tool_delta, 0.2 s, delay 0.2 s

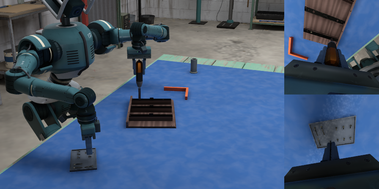R -204 702 1228, 1 100 0, -21 0 98, 2. L -22 573 1747, -1 100 1, -100 0 -4, 32. Base. Camera 747, -1 37 93, 100 1 0

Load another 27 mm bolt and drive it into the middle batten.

R500500500500500500498 L500499506500500500469 B500500500
